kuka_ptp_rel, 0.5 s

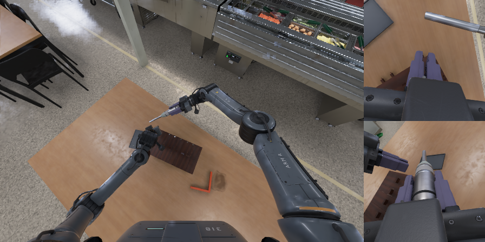R joints 68 7 -100 37 -38 61 49, 555 63 267, -28 88 -39, 94 16 -31, 33. L joints 1 26 -39 116 22 -82 52, 446 170 213, 48 9 -87, 44 -89 15, 8. Torso joints 589. Base. Head 0 68. Camera 217 0 937, 38 0 -93, 0 -100 0

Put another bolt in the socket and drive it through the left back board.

R: PTP_REL {A1 -15.29, A2 14.34, A3 17.20, A4 19.90, A5 10.16, A6 -23.10, A7 -4.34}
R: GRIP(0.0)
L: PTP_REL {A1 -2.05, A2 -1.97, A3 7.43, A4 -5.77, A5 5.62, A6 -2.55, A7 4.56}
L: GRIP(8.8)
